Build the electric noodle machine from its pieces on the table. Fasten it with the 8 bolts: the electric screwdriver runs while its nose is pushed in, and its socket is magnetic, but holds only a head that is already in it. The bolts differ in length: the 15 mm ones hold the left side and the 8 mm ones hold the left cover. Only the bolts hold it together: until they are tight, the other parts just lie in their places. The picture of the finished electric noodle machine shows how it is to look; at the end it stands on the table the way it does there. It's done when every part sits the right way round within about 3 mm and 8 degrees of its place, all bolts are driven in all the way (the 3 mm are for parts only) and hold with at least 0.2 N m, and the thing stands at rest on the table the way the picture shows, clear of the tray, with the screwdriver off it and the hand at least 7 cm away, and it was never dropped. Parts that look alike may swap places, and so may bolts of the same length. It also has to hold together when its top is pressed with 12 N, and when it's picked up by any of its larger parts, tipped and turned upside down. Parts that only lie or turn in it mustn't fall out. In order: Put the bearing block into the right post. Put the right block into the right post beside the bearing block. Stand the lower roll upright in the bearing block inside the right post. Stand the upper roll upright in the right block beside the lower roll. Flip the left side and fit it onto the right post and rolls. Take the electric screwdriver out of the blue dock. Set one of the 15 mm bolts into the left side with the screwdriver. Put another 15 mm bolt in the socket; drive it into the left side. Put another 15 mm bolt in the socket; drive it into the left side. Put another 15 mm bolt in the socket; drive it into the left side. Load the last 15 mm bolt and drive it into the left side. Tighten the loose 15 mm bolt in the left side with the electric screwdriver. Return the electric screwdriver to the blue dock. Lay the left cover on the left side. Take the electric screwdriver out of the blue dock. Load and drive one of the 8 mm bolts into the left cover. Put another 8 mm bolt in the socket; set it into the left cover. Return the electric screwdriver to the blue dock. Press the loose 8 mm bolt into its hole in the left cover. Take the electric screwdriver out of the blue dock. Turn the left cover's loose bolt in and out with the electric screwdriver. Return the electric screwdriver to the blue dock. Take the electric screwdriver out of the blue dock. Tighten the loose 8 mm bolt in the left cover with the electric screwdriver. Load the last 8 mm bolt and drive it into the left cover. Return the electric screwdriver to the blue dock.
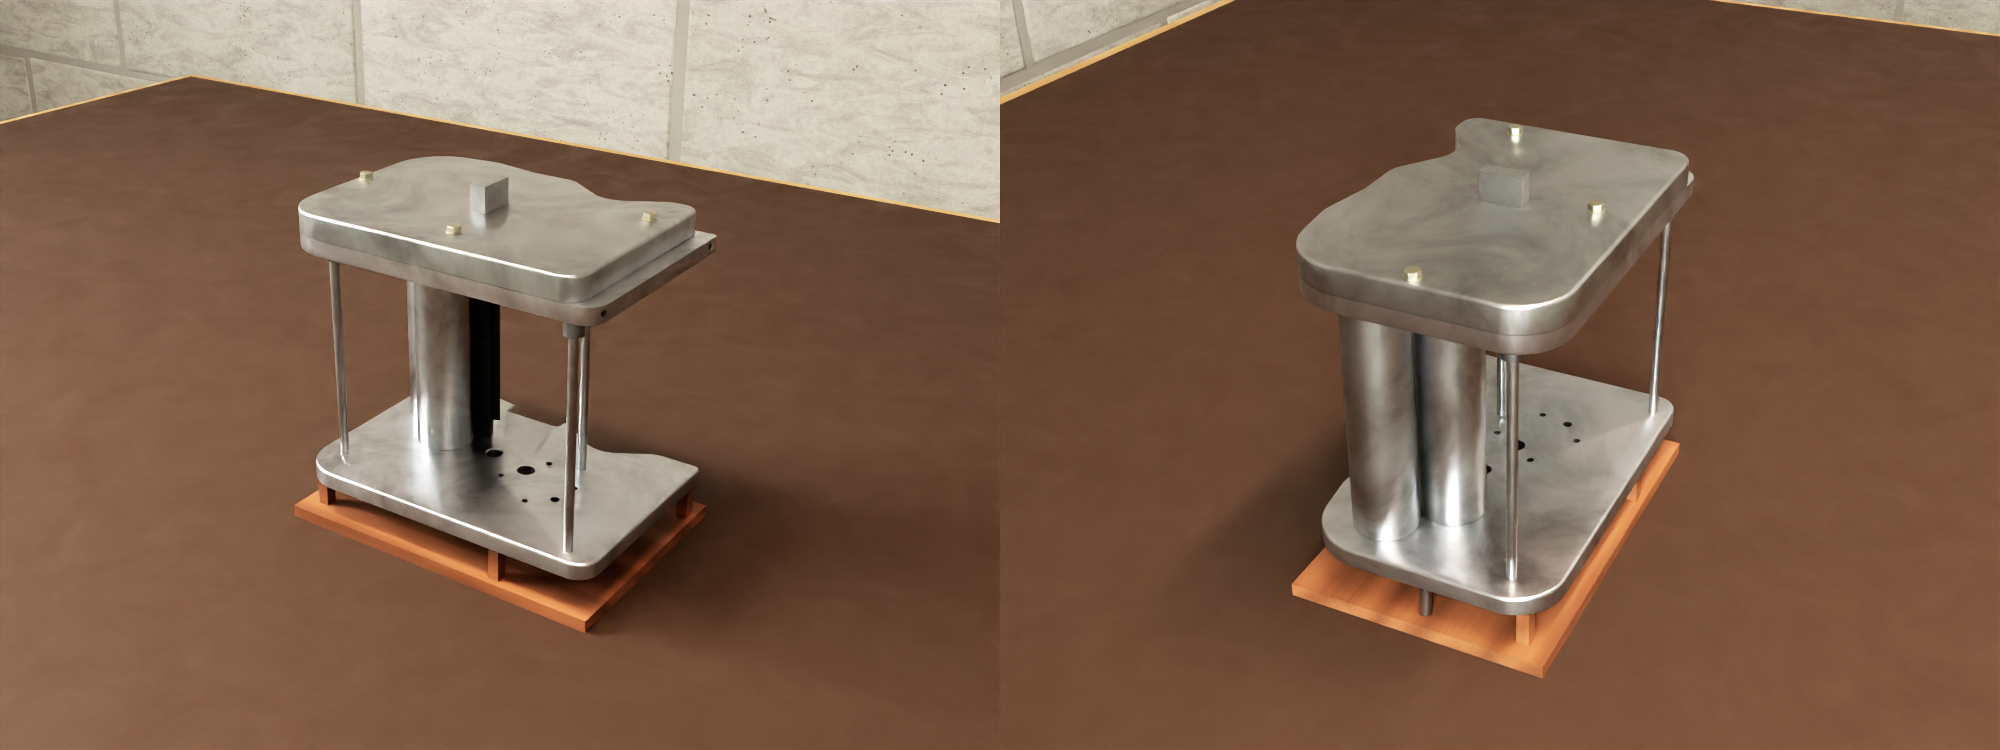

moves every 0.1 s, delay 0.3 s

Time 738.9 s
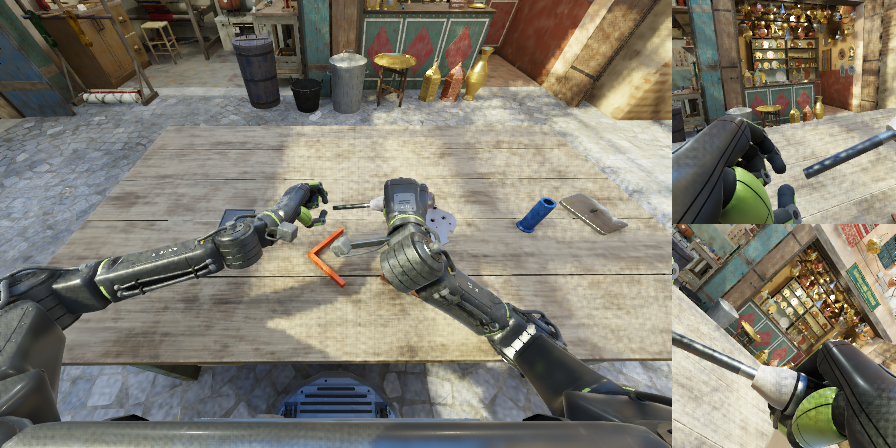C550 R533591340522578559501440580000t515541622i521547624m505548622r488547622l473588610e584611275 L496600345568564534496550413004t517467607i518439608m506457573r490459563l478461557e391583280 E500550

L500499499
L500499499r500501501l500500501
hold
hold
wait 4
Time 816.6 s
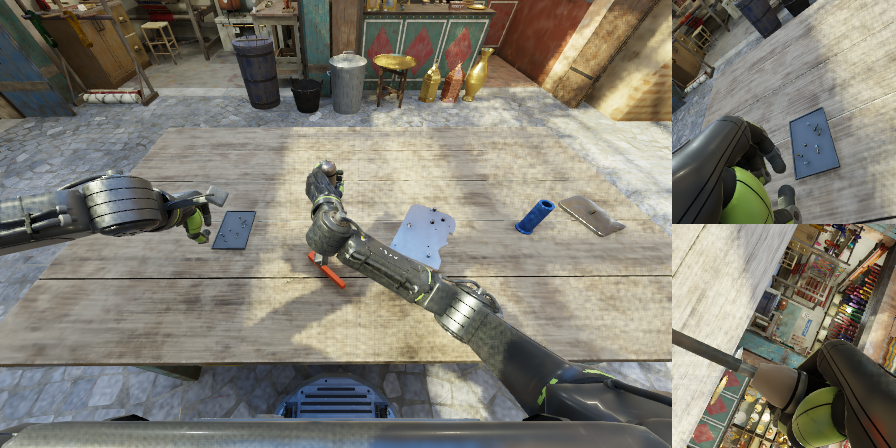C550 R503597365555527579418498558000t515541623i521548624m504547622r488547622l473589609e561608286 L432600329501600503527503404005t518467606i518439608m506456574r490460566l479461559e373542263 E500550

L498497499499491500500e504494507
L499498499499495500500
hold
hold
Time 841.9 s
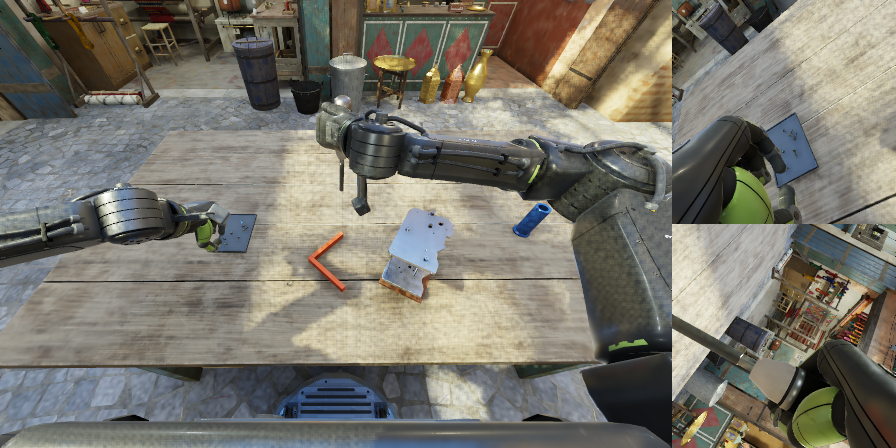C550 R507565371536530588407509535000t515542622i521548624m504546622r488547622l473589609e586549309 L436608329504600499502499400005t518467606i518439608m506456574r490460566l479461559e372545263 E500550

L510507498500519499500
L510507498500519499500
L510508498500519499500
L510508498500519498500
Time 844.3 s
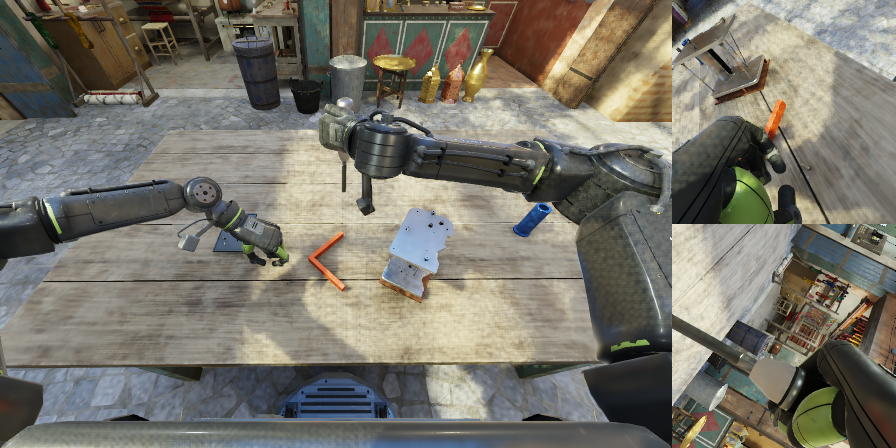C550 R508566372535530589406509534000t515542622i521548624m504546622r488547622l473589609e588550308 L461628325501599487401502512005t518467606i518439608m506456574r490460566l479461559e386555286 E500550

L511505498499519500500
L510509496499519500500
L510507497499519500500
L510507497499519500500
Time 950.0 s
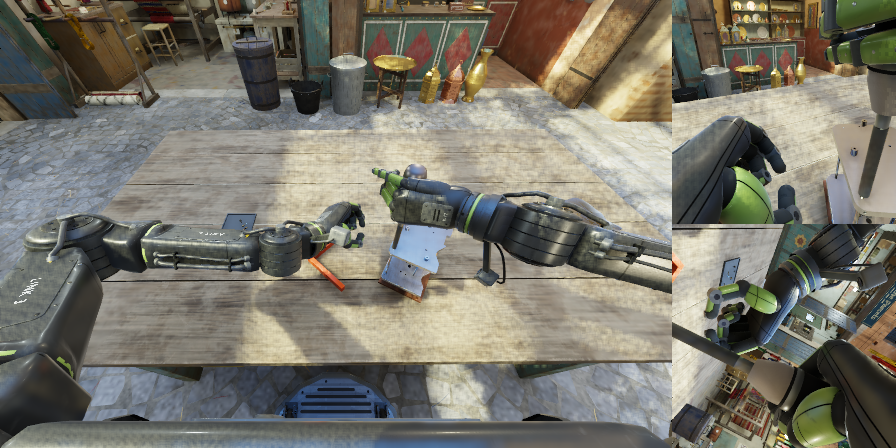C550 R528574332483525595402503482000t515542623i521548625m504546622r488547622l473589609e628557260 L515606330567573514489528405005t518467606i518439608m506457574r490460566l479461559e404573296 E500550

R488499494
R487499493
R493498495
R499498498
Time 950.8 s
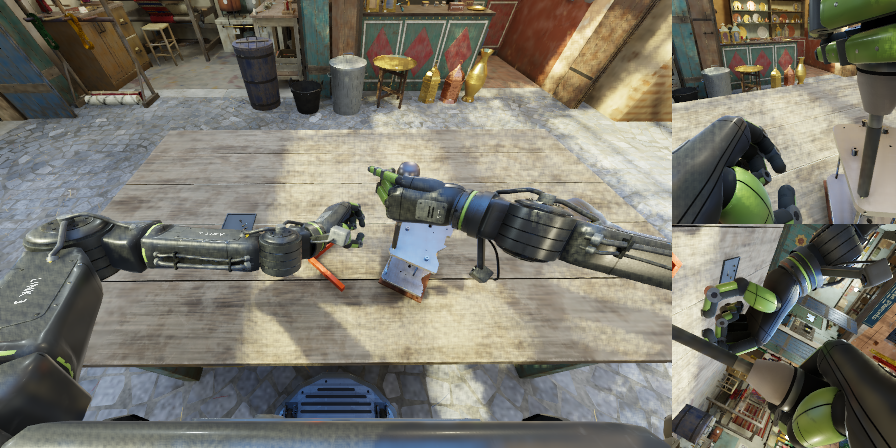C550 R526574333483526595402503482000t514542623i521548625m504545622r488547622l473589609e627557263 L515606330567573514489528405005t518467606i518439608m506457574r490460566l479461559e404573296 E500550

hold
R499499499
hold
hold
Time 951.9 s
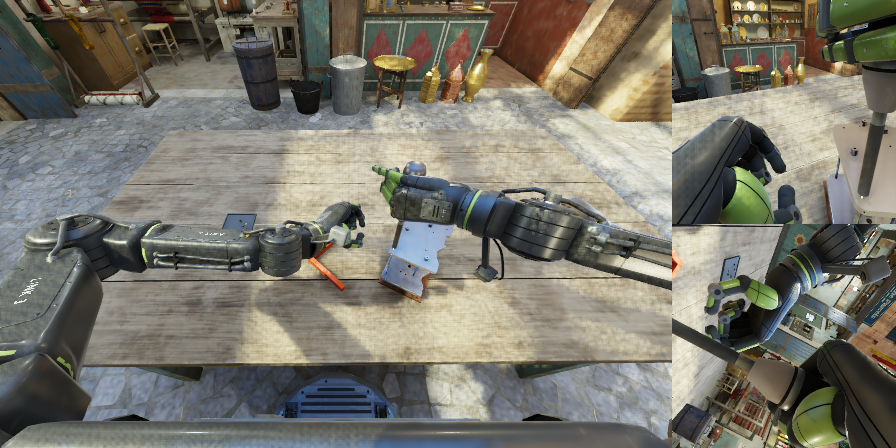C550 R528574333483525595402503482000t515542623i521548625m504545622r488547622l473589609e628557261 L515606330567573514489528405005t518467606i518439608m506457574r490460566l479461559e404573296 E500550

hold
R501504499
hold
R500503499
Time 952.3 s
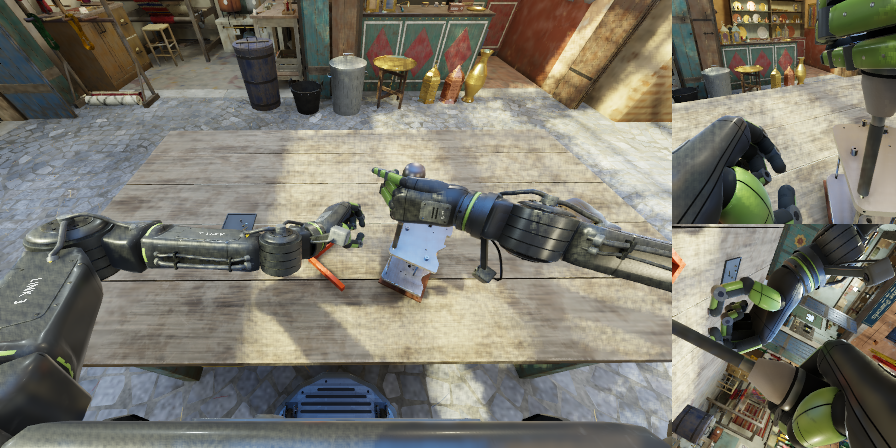C550 R528575333483526595402503482000t514542623i521548625m504545622r488547622l473589609e628557261 L515606331567573514489528405005t518467606i518439608m506457574r490460566l479461559e405573296 E500550

hold
R499501499
R499499499
R500497499
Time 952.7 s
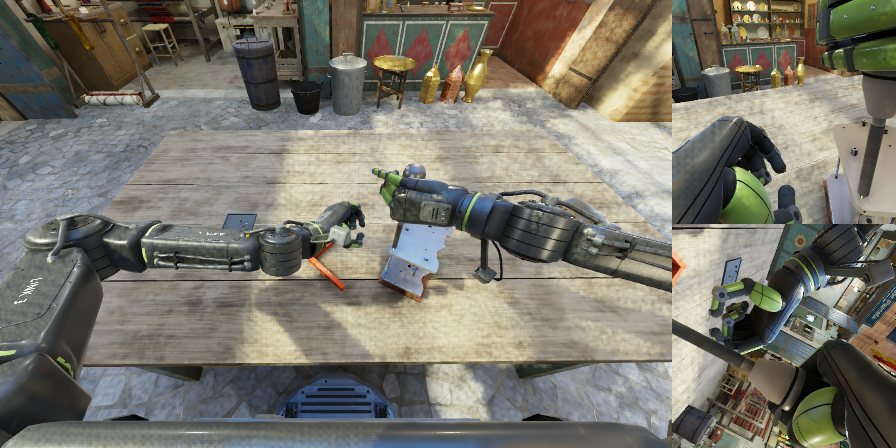C550 R528575333483526595402503482000t514542623i521548625m504545622r488547622l473589609e628557261 L515606331567573514489528405005t518467606i518439608m506457574r490460566l479461559e405573296 E500550

R500497499
R500497499
R500496498
R500494498
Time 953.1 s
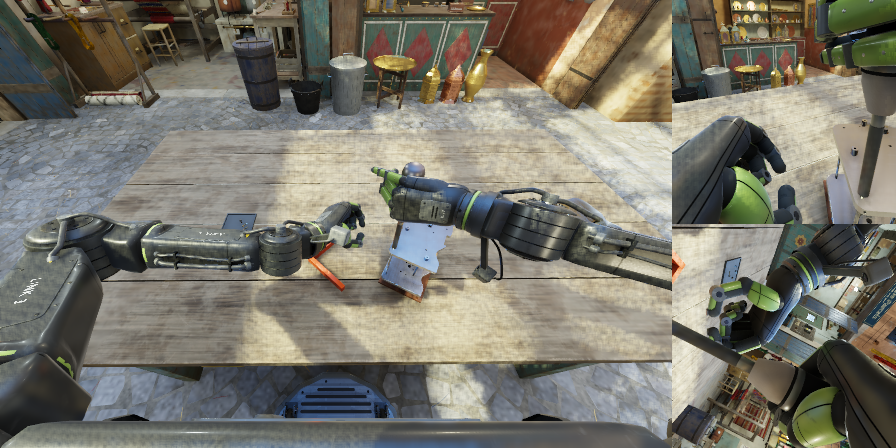C550 R528574333483526595402503482000t514542623i521548625m504545622r488547622l473589609e628557262 L515606331567573514489528405005t518467606i518439608m506457574r490460566l479461559e405573296 E500550

R499492498
R499491498
R500492498
R500494498
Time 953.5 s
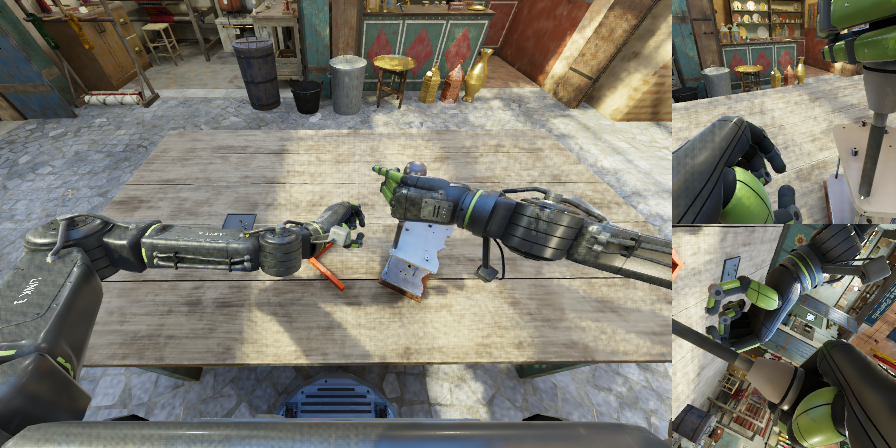C550 R528573333483526595402503482000t515542623i521548625m504545622r488547622l473589609e628556261 L515606330567573514489528405005t518467606i518439608m506457574r490460566l479461559e404573296 E500550

hold
hold
hold
hold
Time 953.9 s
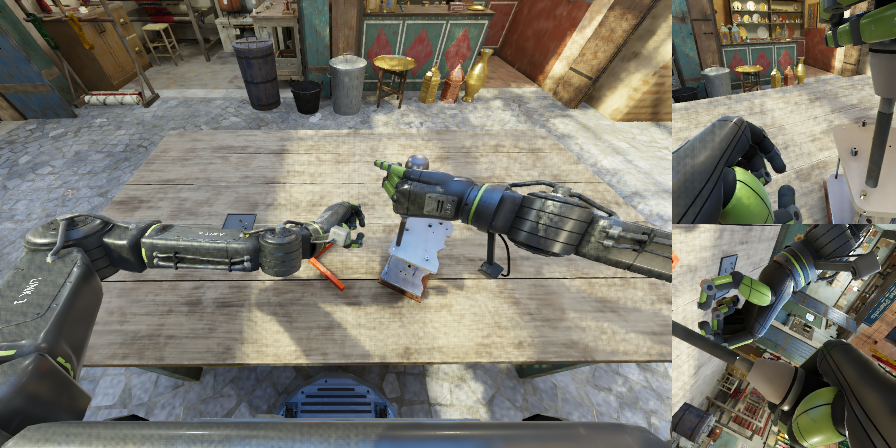C550 R528571333483526595402503482000t515542623i521548625m504545622r488547622l473589609e628555261 L515606330567573514489528405005t518467606i518439608m506457574r490460566l479461559e404573296 E500550

hold
hold
hold
hold
hold
hold
hold
hold
hold
hold
hold
hold
R499498499
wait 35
L497498500500501500500
L491497501500501501500
L483495503500501502500
L475492505500502504500
L467489507499503505500
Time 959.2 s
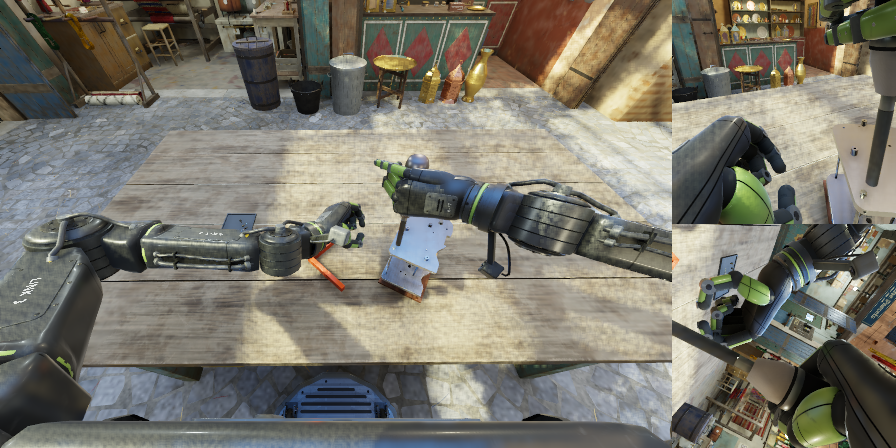C550 R528570333483526595402503482000t515542623i521548625m504545622r488547622l473589609e628555261 L515606330567573513488528405005t518467606i518439608m506457574r490460566l479461559e404573296 E500550

L459486509499504506500e469463483
L454485511498504507500
L455485512498504507500
L456486512499504507500
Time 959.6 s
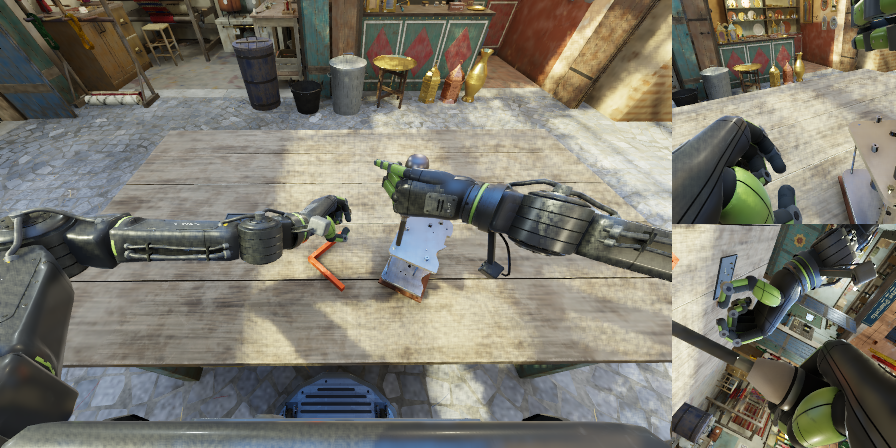C550 R528570333483526595402503482000t515542623i521548625m504545622r488547622l473589609e628555261 L505603333563577511484527405005t518467606i518439608m506457574r490460566l479461559e396566292 E500550

L457487512499504508500e483463478
Rt508524489e500498501 L457488512498504508500
L457489511498504507500
L458495510499504507500
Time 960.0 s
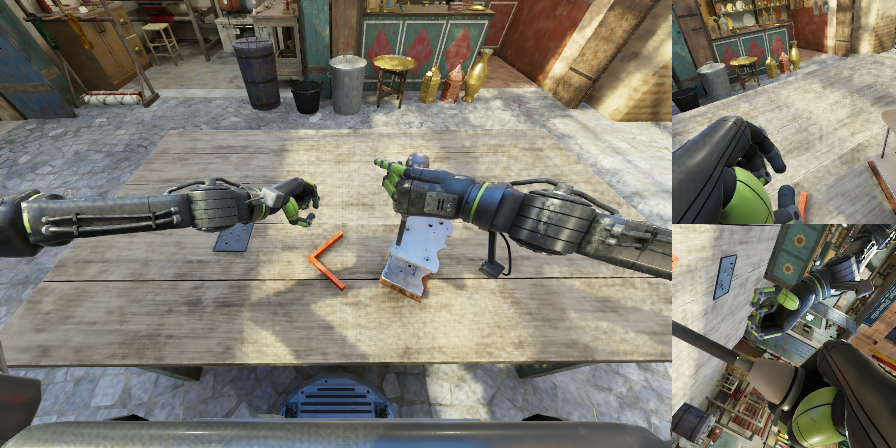C550 R529574337483526595402503482000t515542623i521548625m504545622r488547622l473589609e629559265 L487602342555583506476523406005t518467606i518439608m506457574r490460566l479461559e385554287 E500550

L459506510500504507500e491494485
L460515509500504507500
L462523508499504506500
L464529507500504506500
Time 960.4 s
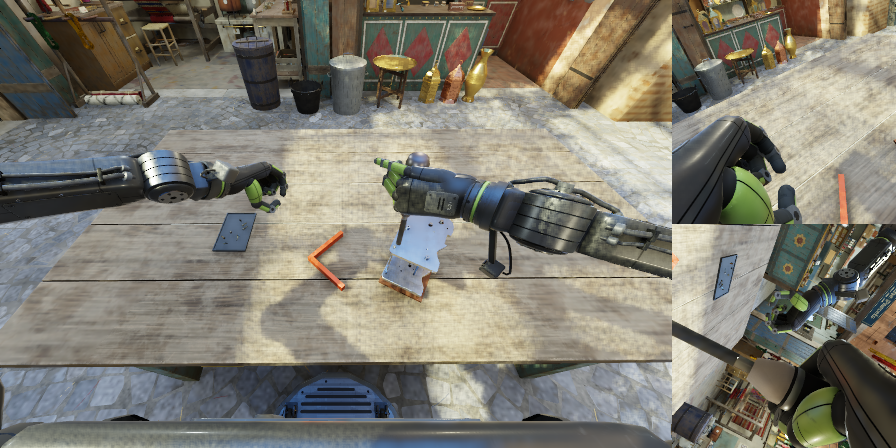C550 R529574337483526595402503482000t514542623i521548625m504545622r488547622l473589609e629558265 L468598347547588501468518407005t518467606i518439608m506457574r490460566l479461559e380540278 E500550

L465531508500503506500
L466530508500503506500
L465529509501503506500
L463529509501503506500
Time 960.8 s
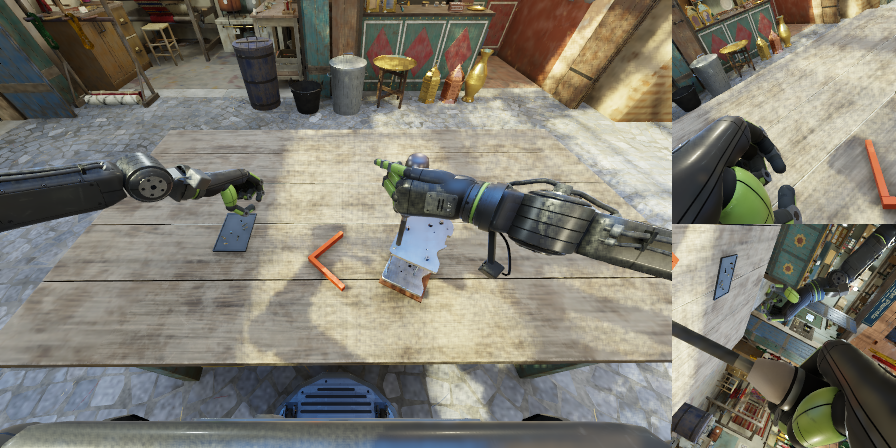C550 R529574337483526595402503482000t514542623i521548625m504545622r488547622l473589609e630559265 L452608351539592499462515409005t518467606i518439608m506457574r490460566l479461559e377545274 E500550

L465529507500504507500
L467529507500504507500
L466530508501503506500
L467528508501503505500
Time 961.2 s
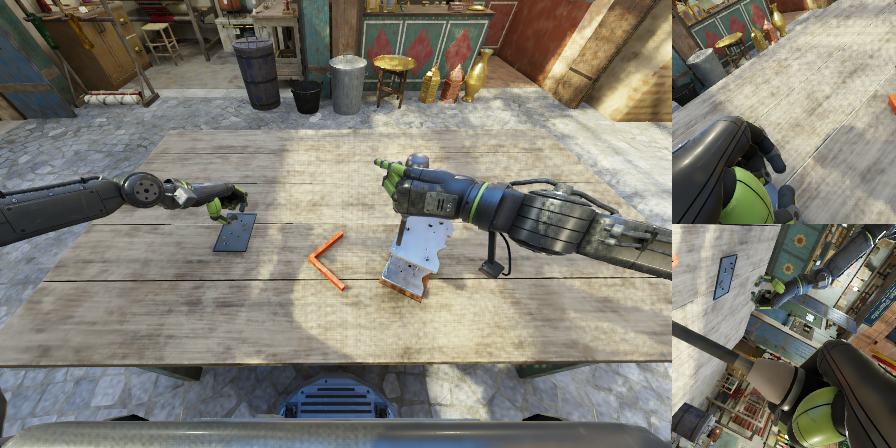C550 R529574337483526595402503482000t514542623i521548625m504545622r488547622l473589609e630559265 L436621355531595497457511410005t518467606i518439608m506457574r490460566l479461559e376552273 E500550

L471525507501503505500
L478519506501502505500
L485513503
L492507501500501502500e503502504
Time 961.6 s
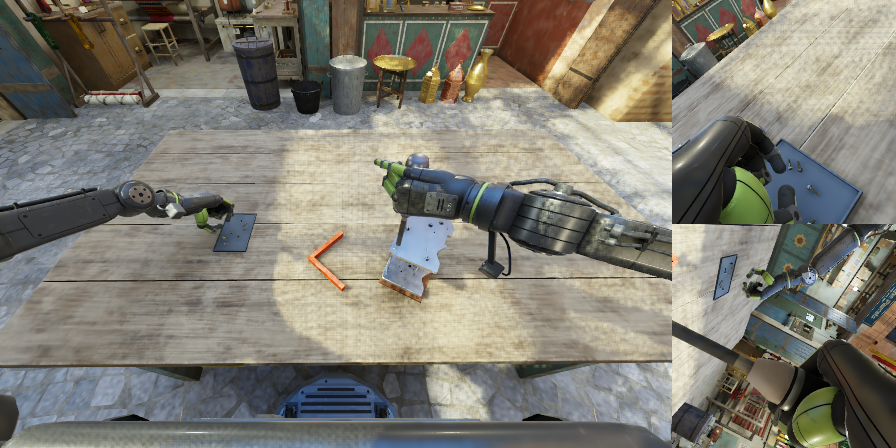C550 R529574337483526595402503482000t514542623i521548625m504545622r488547622l473589609e630559265 L421634359522597496452507413005t518467606i518439608m506457574r490460566l479461559e377560274 E500550

L496503499
hold
hold
hold
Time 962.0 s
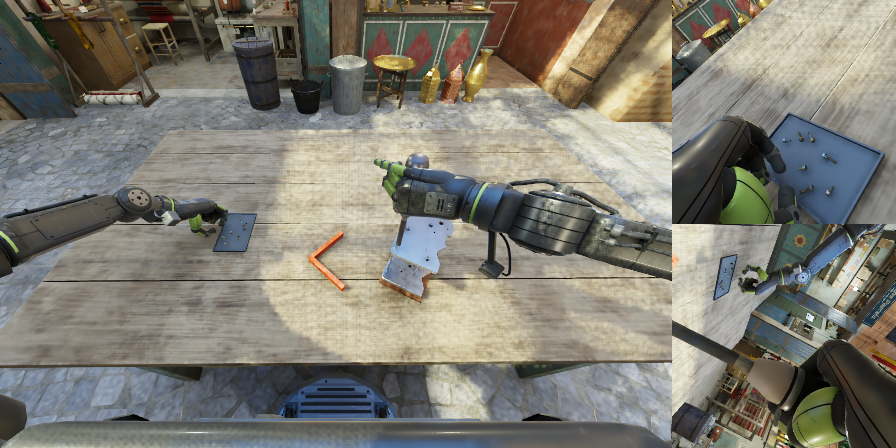C550 R529570336483526595402503482000t514542623i521548625m504545622r488547622l473589609e630554265 L413637360517598496450505414005t518467606i518439608m506457574r490460566l479461559e378559275 E500550

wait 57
R500498498
R500496498
R500492498
R500488499t509524489
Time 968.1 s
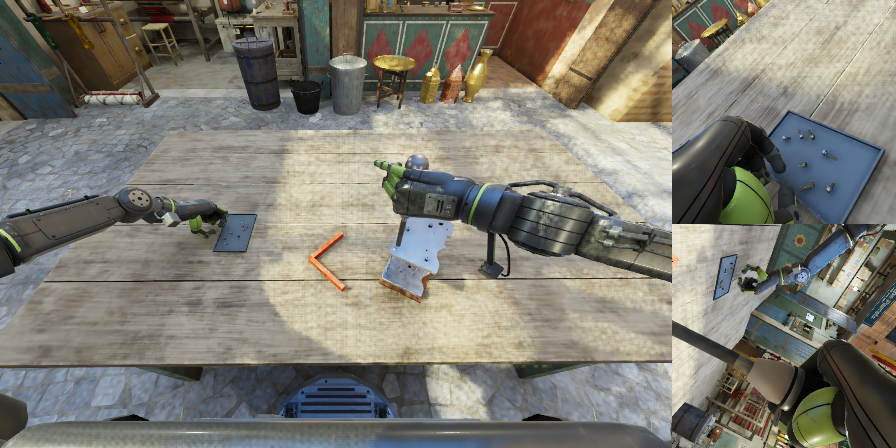C550 R529571336483526595402503482000t514542623i521548625m504545622r488547622l473589609e630555265 L413638360517598496450505414005t518467606i518439608m506457574r490460566l479461559e378559275 E500550

R498486500499501500500
R494487504499502499500
R488492508499503499500
R480502511498505498500
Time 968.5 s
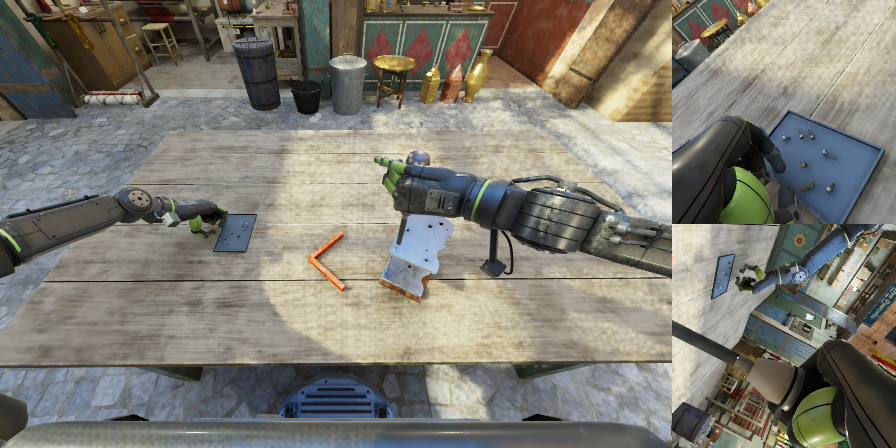C550 R529568336483526595402503481000t515542623i521548625m504545622r488547622l473589609e629553265 L413638360517598496450505414005t518467606i518439608m506457574r490460566l479461559e378559275 E500550

R474512514498507497500
R468519518498508496500
R465524520497508496500
R464526519497508496500
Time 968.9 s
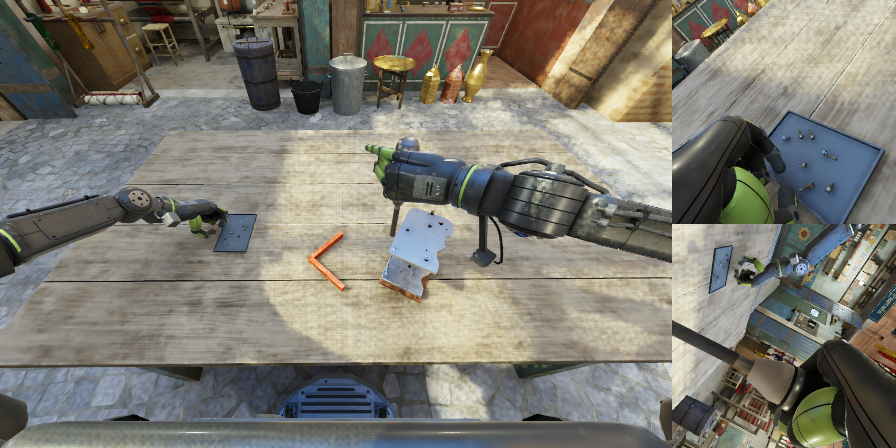C550 R523566336488527595401505486000t515542623i521548625m504545622r488547622l473589609e624553271 L412638357517598496449505414005t518467606i518439608m506457574r490460566l479461559e377559272 E500550

R464527518498508496500
R464527518498509496500 L501498499
R465527519497509496500
R465528519497508496500
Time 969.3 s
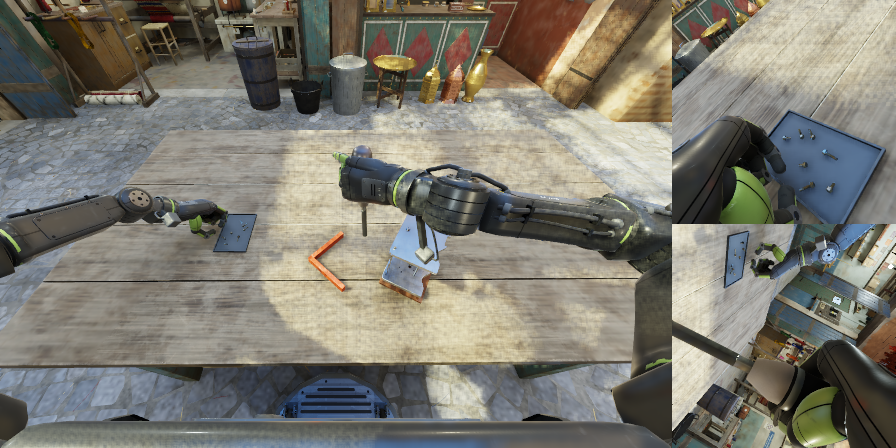C550 R510576348501531595401510498000t515542623i521548625m504545622r488547622l473589609e608561294 L413638360517598496450505414005t518467606i518439608m506457574r490460566l479461559e378559275 E500550

R466529519497508496500e450513518
R469528518498508496500
R473527515498507497500
R477526512498506498500
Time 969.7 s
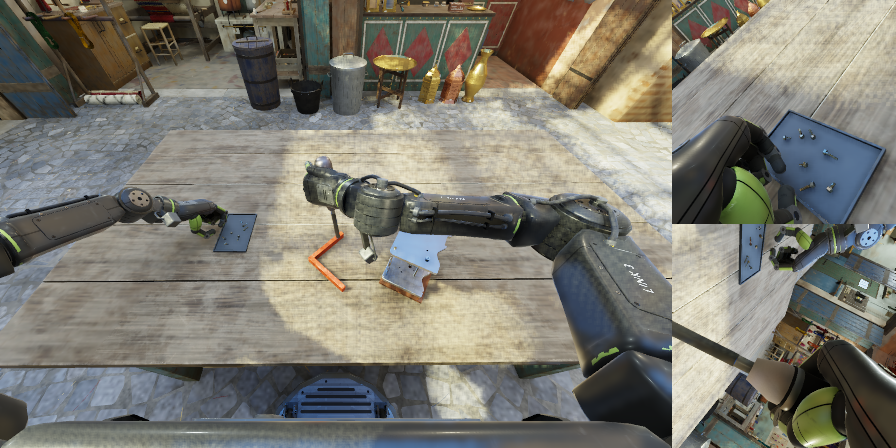C550 R495588357515534593402516510000t515542623i521548625m504545622r488547622l473589609e587569306 L413638360517598496450505414005t518467606i518439608m506457574r490460566l479461559e379559275 E500550

R482523508498504498500
R490519505
R497513503
R501508500500500500500
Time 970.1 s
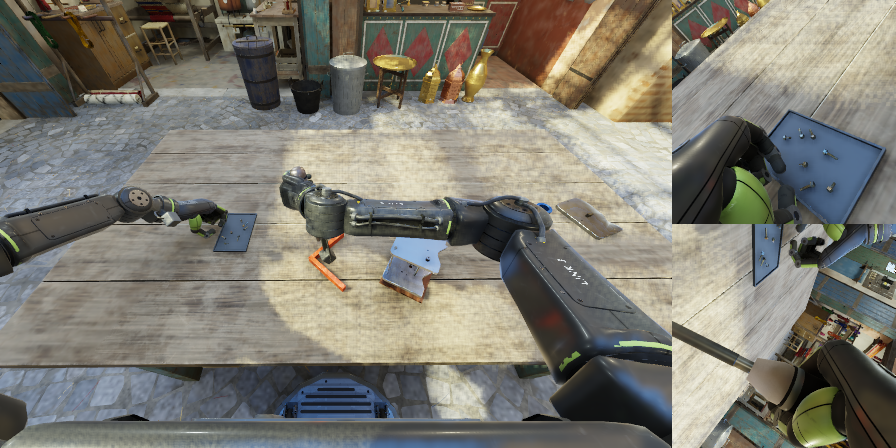C550 R483600364527536589404521520000t515542623i521548625m504545622r488547622l473589609e568574310 L413638360517598496450505414005t518467606i518439608m506457574r490460566l479461559e379559275 E500550

R501508498
R501512496e499505498
R502514495
R503512496
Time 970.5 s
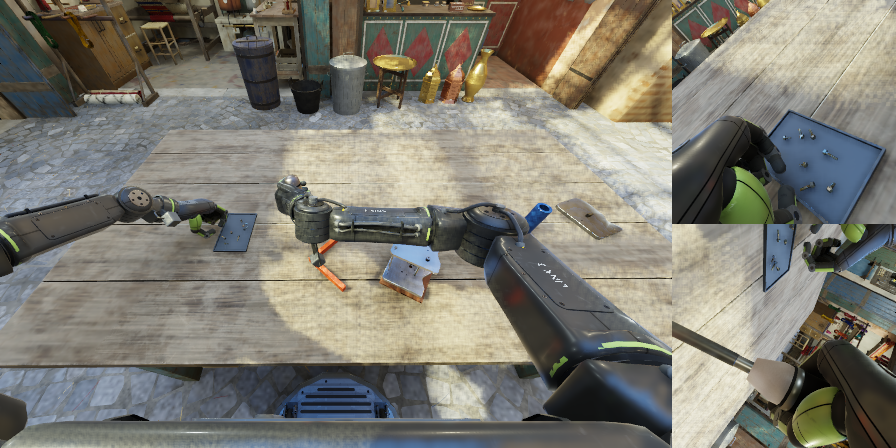C550 R480607366529536589405523522000t515542623i521548625m504545622r488547622l473589609e564577309 L413637360517598496450505414005t518467606i518439608m506457574r490460566l479461559e379559275 E500550

R504508497498500500500
R504501497497500498500
R503498497496500497500
R502498497495500496500
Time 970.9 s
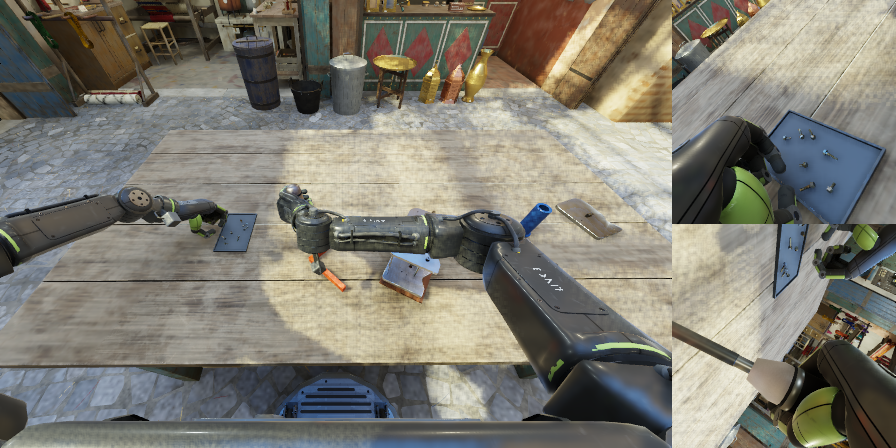C550 R481613364529536589405523522000t515542623i521548625m504545622r488547622l473589609e564581308 L413638360517598496450505414005t518467606i518439608m506457574r490460566l479461559e379559275 E500550

R503498497495500495500
R504498496494500495500
R504498496494499495500
R505498495494499495500
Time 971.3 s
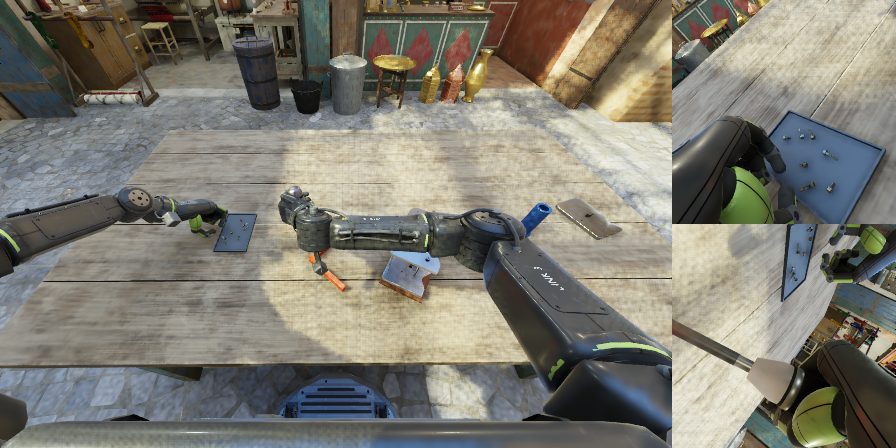C550 R482614364531539587406528521000t515542623i521548625m504545622r488547622l473589609e564579309 L413638360517598496450505414005t518467606i518439608m506457574r490460566l479461559e379559275 E500550

R505498495494500494500
R505498496494500494500i497474485
R504499496494499495500
R504499496494500495500t506523490
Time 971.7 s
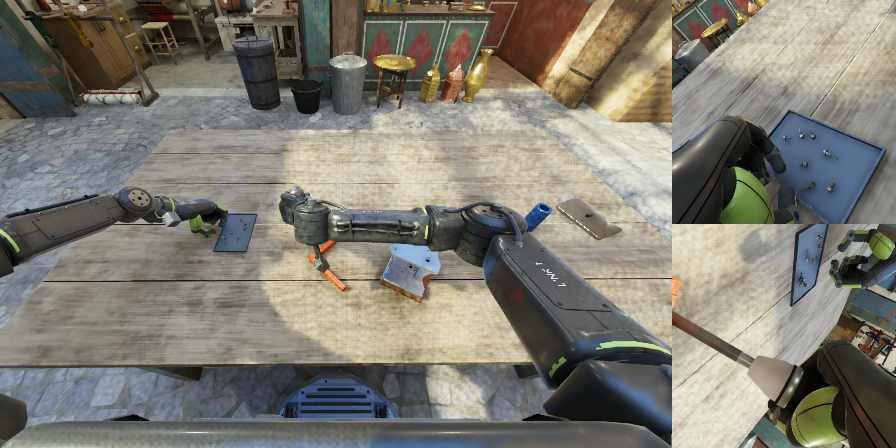C550 R483614363533542585408535518000t516542623i521548625m504545622r488547622l473589609e564577310 L413638360517598496450505414005t518467606i518439608m506457574r490460566l479461559e379559275 E500550

R504499495
R503499495496499497500i497473485
R503500496497499498500
R502500498499499500500
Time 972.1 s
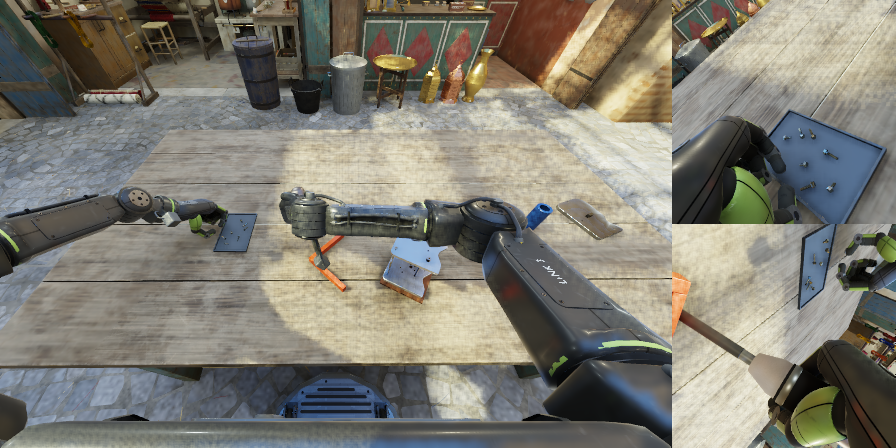C550 R484614362536544582410540517000t517542623i521549625m504545621r488547622l473589609e563575310 L413638359517598496450505414005t518467606i518439608m506457574r490460566l479461559e379559274 E500550

R502500498501499502500
R501500499502499503500t505523490
R500500500503499504500e502502499
R499500500503499504500
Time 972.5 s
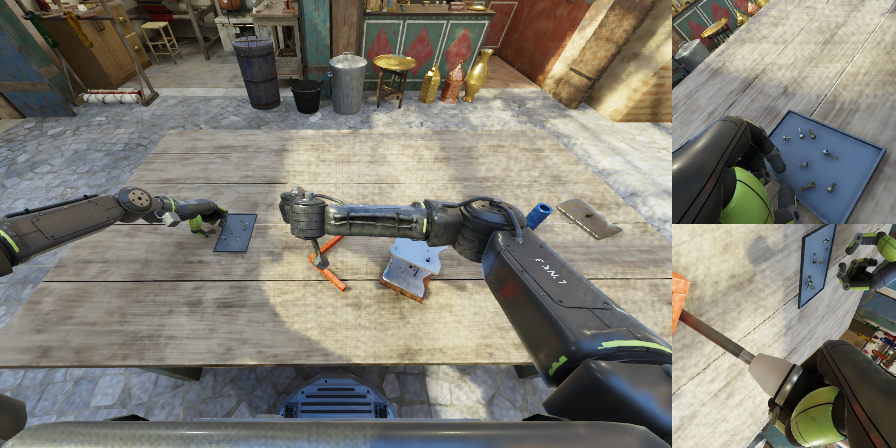C550 R484614362535544583410539518000t517542623i521550625m504545621r488547622l473589609e563575310 L413638359517598496450505414005t518467606i518439608m506457574r490460566l479461559e379559274 E500550

R499498501503500503500i497473484
R499494501
R499487501
R499479501i497474485
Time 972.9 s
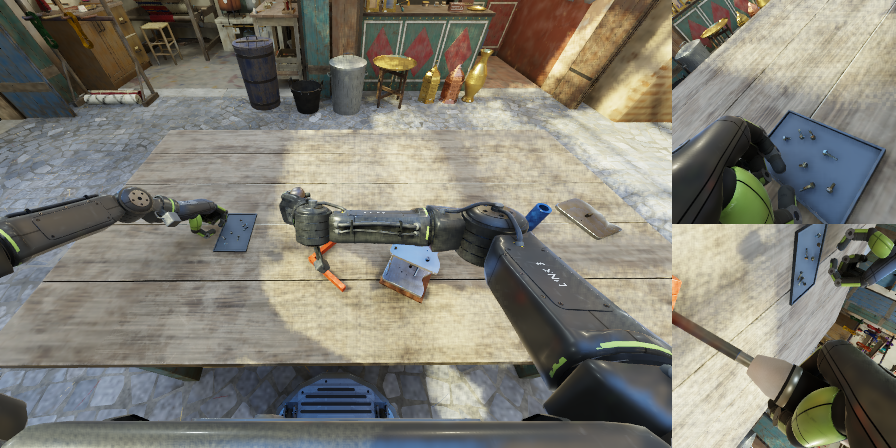C550 R483614363532541585407532519000t515542622i521549625m504545622r488547622l473589609e564577310 L413638360517598496450505414005t518467606i518439608m506457574r490460566l479461559e379559275 E500550

R499474500
R500471500
R500475500
R501486499
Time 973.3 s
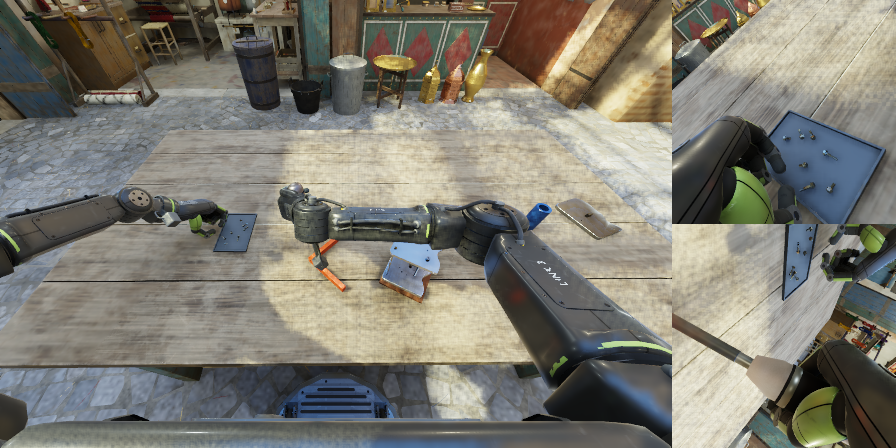C550 R482610364532540586407531520000t515542622i521548625m504545622r488547622l473589609e564575310 L413638360517598496450505414005t518467606i518439608m506457574r490460566l479461559e379559275 E500550

hold
hold
hold
hold
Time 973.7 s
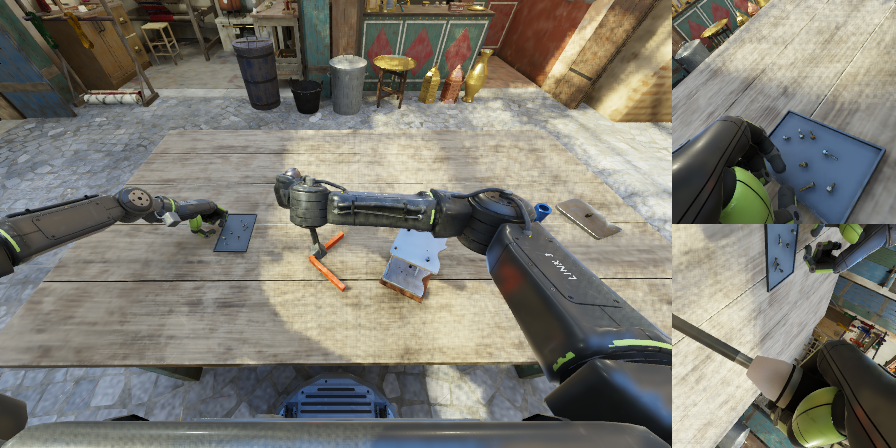C550 R482601364532540586407531520000t515542622i521548625m504545622r488547622l473589609e563571312 L413638360517598496450505414005t518467606i518439608m506457574r490460566l479461559e379559275 E500550

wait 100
R501498499500500501500
R502497497500501503500
R503495495499502505500
R505492492499504507500
R507489490499506510500
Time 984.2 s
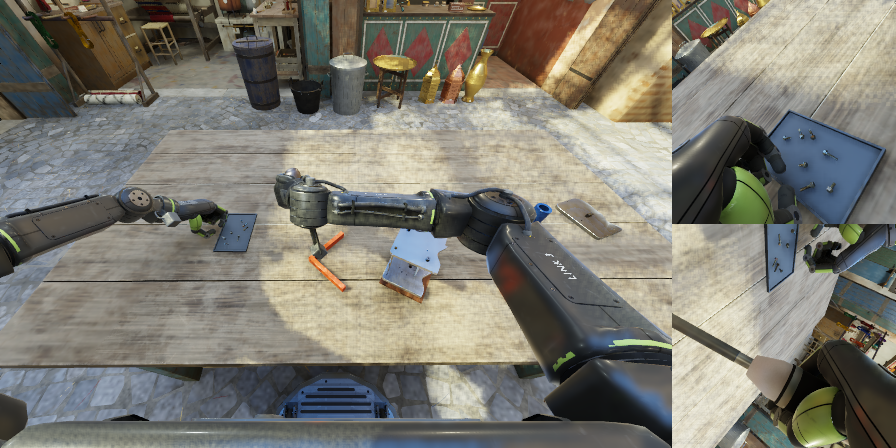C550 R482601364532540586407531520000t515542622i521548625m504545622r488547622l473589609e564571311 L413638360517598496450505414005t518467606i518439608m506457574r490460566l479461559e379559275 E500550

R508488488499508514500e508505498
R509488487499509516500
R510487486499509516500
R510487486499509516500
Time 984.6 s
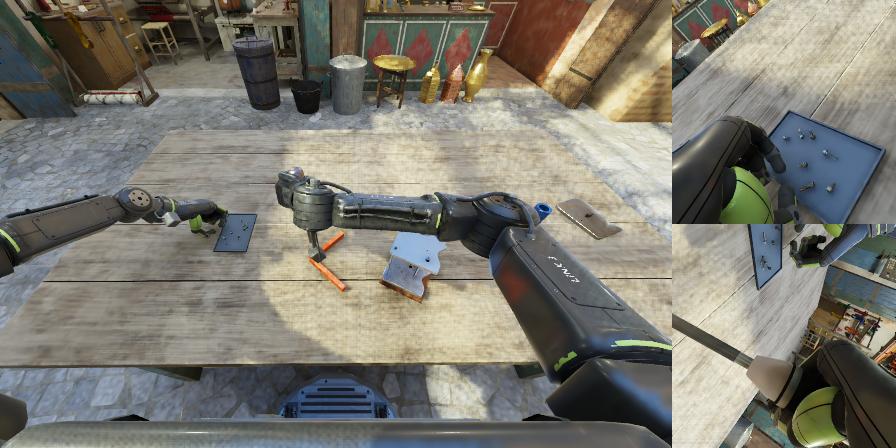C550 R483599361532544584406521525000t515542622i521548625m504545622r488547622l473589609e566573311 L413638360517598496450505414005t518467606i518439608m506457574r490460566l479461559e379559275 E500550

R509487486499510516500
R510487486499510516500
R510486486499509516500
R510487486499509516500
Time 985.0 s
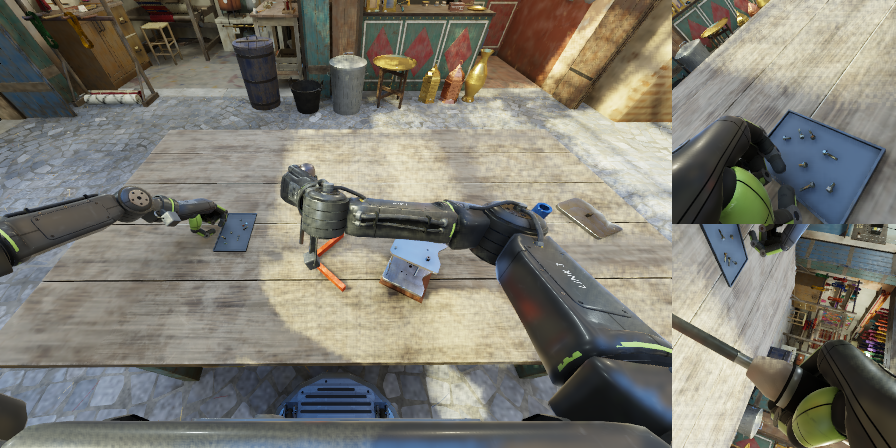C550 R486595357532552579407499538000t515542622i521548625m504545622r488547622l473589609e569577309 L413638361517598496449505414005t518467606i518439608m506457574r490460566l479461559e377560277 E500550

R510491486499510516500
R510496486499510516500
R510504485499509516500
R510512485499509515500
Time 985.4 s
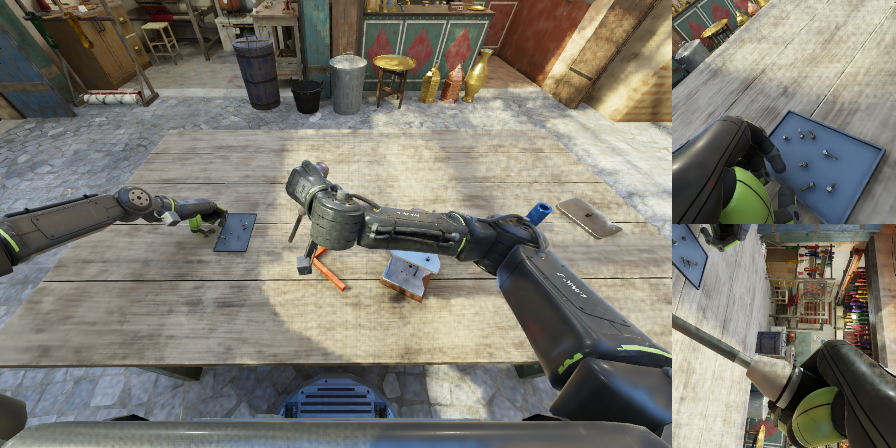C550 R490590351529561574416478550000t515542622i521548625m504545622r488547622l473589609e571583306 L413638361517598496449505414005t518467606i518439608m506457574r490460566l479461559e377560277 E500550

R510520486500510516500e507524483
R510525486499510516500 Lt500498500
R511527486499509516500 L502501498t500498499i500503499m500500499r500500499l500500499
R512526486499509516500 L504504496t500498499m500500497r500500497l500500498
